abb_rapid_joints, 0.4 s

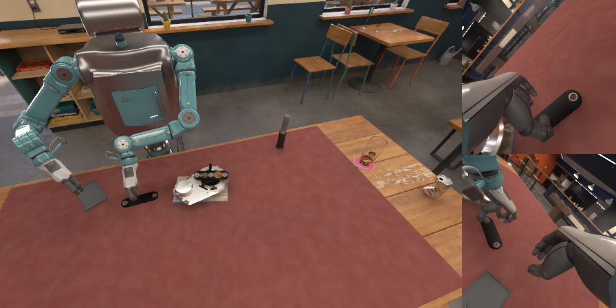R joints 13 50 -8 120 59 -64 -3, 457 -271 157, 10 10 -99, 83 53 14, 20, tips 15 29 125, 24 64 125, 6 65 125. L joints 60 -1 -87 83 16 -87 87, 462 -81 58, 0 0 -100, -100 -4 0, 30, tips 16 -16 107, 16 -79 108, 6 -44 74. Torso joints 313. Base. Camera 1102 160 850, -67 21 -71, 29 96 1
T_ROB_R: MoveAbsJ [13.1,50.3,-7.8,120.2,59.1,-63.8,-3.2], vmax, fine, tool0;
T_ROB_R: g_MoveTo 20.4;
T_ROB_R: Set_thumb [14.9,29.2,124.6];
T_ROB_R: Set_index [23.8,64.3,125.2];
T_ROB_R: Set_middle [6.2,64.9,125.2];
T_ROB_L: MoveAbsJ [60.2,-1.3,-86.9,83.5,16.2,-87.2,87.2], vmax, fine, tool0;
T_ROB_L: g_MoveTo 30.5;
T_ROB_L: Set_thumb [16.2,-15.7,107.0];
T_ROB_L: Set_index [15.8,-78.5,107.9];
T_ROB_L: Set_middle [6.0,-43.8,74.0];
Set_torso [313.0];
Set_base [0.0,0.0,0.0];

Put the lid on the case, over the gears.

T_ROB_R: MoveAbsJ [13.2,50.3,-7.8,120.3,59.1,-63.9,-3.1], vmax, fine, tool0;
T_ROB_R: g_MoveTo 20.5;
T_ROB_R: Set_thumb [14.8,29.3,124.6];
T_ROB_R: Set_index [23.4,64.0,125.1];
T_ROB_R: Set_middle [6.2,64.7,125.1];
T_ROB_L: MoveAbsJ [60.0,-1.3,-88.6,82.7,15.7,-85.7,88.7], vmax, fine, tool0;
T_ROB_L: g_MoveTo 30.2;
T_ROB_L: Set_thumb [15.7,-15.8,107.2];
T_ROB_L: Set_index [15.4,-78.4,107.9];
T_ROB_L: Set_middle [6.1,-43.8,73.2];
